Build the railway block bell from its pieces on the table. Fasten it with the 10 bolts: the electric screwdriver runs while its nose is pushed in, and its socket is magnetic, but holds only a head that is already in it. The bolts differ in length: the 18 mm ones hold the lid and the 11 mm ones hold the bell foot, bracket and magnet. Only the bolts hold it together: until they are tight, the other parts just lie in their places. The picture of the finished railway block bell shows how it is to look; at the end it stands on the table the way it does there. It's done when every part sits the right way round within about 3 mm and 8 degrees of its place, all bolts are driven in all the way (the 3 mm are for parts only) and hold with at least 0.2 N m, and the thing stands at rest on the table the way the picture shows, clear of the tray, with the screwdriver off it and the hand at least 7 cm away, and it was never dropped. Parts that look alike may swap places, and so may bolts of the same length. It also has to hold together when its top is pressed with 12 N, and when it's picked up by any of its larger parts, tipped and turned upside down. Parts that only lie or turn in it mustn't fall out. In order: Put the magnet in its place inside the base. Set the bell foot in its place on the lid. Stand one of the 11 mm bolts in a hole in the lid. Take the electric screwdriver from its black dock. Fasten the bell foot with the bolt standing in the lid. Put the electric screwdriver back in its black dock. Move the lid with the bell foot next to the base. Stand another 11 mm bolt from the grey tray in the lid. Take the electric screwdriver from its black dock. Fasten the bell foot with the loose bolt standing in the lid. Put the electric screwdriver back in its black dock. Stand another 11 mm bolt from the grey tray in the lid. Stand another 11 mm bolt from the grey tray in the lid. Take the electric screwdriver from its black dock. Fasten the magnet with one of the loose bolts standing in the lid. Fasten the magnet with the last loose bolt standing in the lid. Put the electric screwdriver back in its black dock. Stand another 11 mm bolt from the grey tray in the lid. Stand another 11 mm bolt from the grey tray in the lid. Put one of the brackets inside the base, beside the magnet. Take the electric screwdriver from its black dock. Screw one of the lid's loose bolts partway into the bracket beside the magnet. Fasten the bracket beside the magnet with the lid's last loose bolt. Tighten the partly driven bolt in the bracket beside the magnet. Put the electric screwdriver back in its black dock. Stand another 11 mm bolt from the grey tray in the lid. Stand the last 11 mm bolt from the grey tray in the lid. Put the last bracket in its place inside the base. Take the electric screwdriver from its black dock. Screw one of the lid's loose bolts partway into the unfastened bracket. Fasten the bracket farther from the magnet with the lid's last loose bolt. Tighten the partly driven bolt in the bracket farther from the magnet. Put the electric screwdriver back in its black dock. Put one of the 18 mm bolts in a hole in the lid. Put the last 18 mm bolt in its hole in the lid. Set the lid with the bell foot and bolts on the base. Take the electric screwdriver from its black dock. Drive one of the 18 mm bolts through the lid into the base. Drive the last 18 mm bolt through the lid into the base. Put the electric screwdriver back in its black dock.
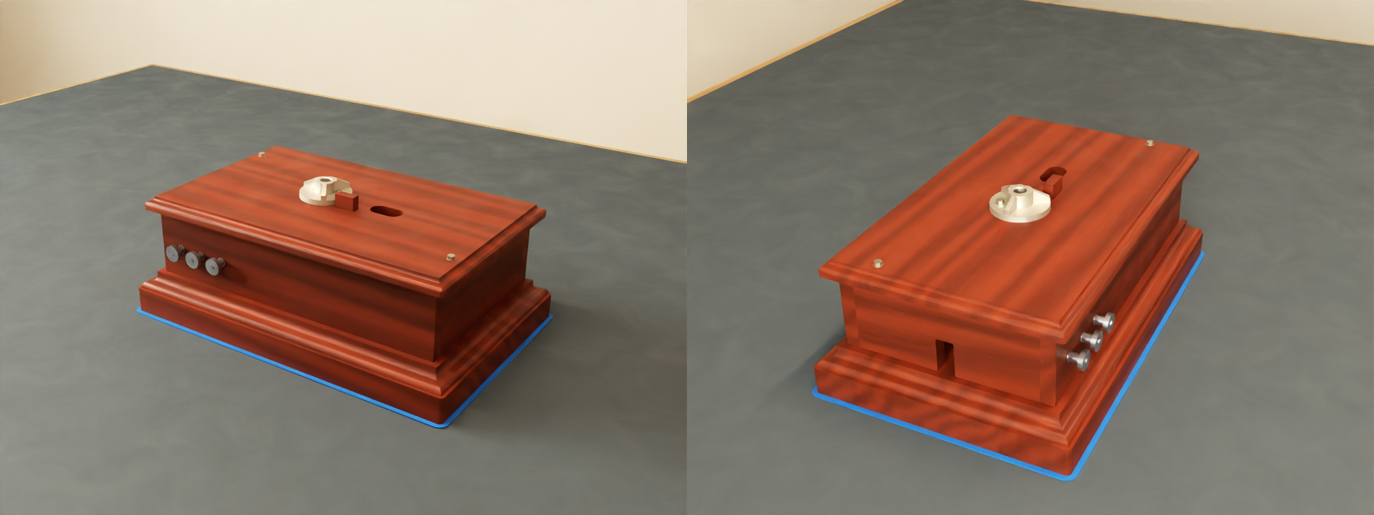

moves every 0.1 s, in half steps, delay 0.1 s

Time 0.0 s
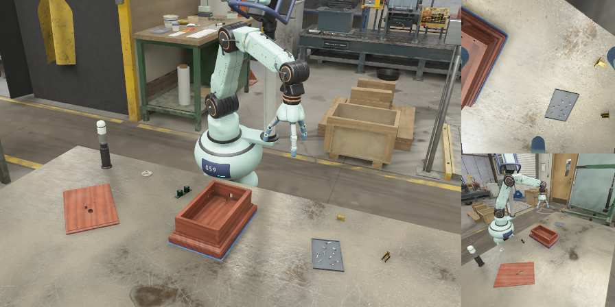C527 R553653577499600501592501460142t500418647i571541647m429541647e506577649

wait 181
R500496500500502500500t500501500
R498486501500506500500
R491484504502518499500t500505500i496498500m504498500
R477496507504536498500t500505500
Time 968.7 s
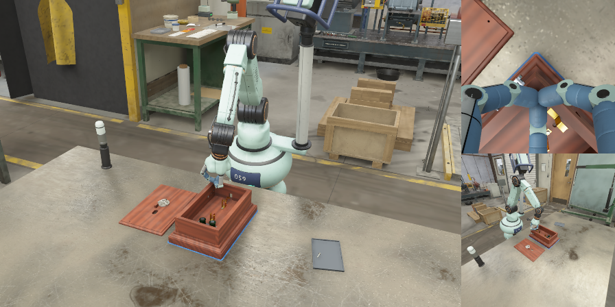C527 R489701588489594532597517485000t500492633i507504633m493504633e512579626

Rm505498496
hold
hold
hold
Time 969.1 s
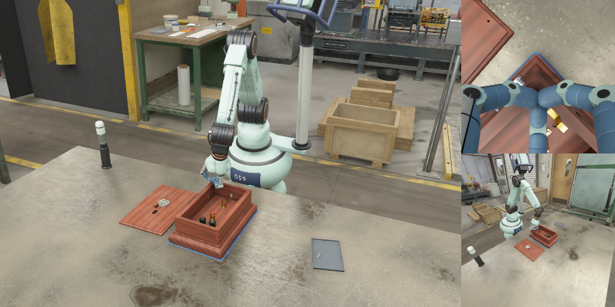C527 R489701588489594532597517485000t500492632i507504632m493504633e512579626

hold
R498500501
R498492501i496498497
R500480500
R500462500
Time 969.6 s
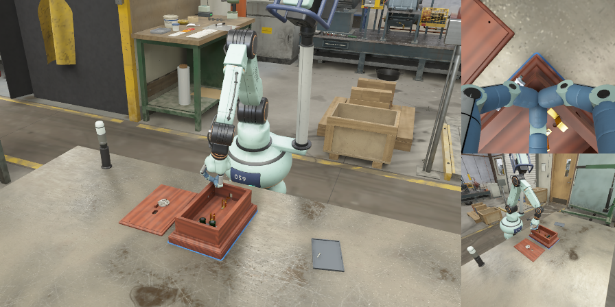C527 R489697588489594532597517485000t500492632i507504632m493504633e512578627

R490456494i496497497m505497496
R461472480500502500500t500503498i495497497m506497496
R433492469t500504497i495496496m506496495
R420508462502502499500i494496495m507496494
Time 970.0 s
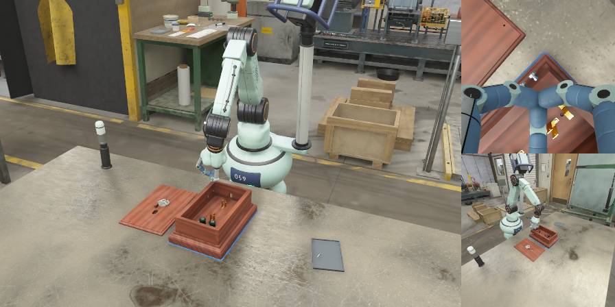C527 R481692584489594532597517484000t500492632i507504632m493504633e510578628

R418518461500502500500t500505497
R417524459
R418524458499502503500
R419526455
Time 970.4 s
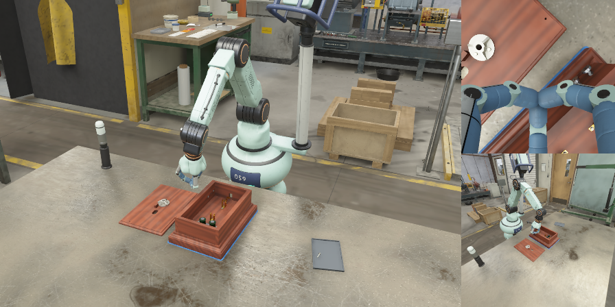C527 R463697575490594533597516482000t500493632i507504632m493504633e501587618

R419524455500502500500
R416524457498502501500
R415526460499502503500
R416524462499502503500
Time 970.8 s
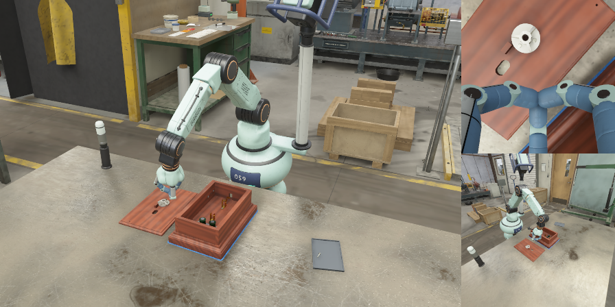C527 R444702566491594533597516481000t500493632i507504632m493504633e490600609

R418524461498502501500i494496496
R419524463498502501500
R419524464499502503500
R427524467
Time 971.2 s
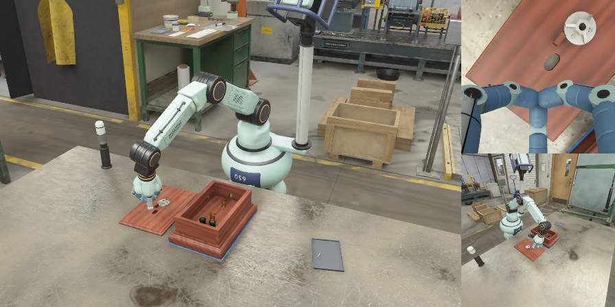C527 R424708557492594533596516479000t500493632i507504632m493504633e480617603

R436524470
R447526475500502500500m508496494
R462526483
R479524488
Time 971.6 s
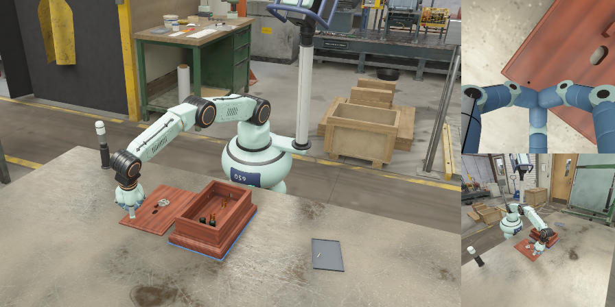C527 R415712553492594533596516478000t500493632i507504632m493504633e472638599

R492518493
hold
R500502500499500503500
hold
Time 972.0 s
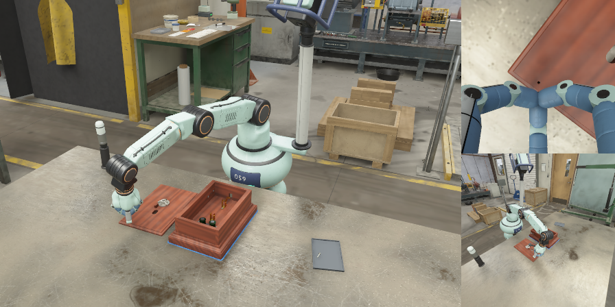C527 R414715552492594533596517478000t500493632i507504632m493504633e472642599

hold
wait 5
Ri495496496
R499502503i493496495m507496494
R499508507
